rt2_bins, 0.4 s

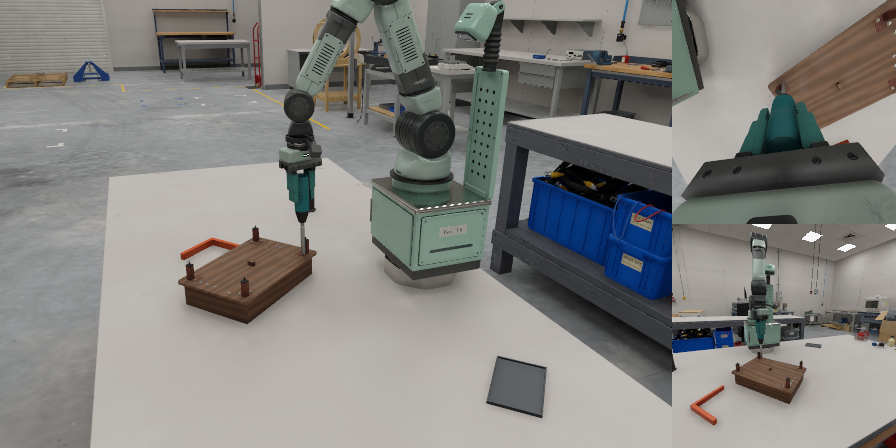R 310 -79 231, -1 0 -100, 95 30 -1, 36. Camera 673 1123 659, -33 -87 -37, -94 35 1

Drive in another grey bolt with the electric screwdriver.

0 128 128 131 127 127 126 254
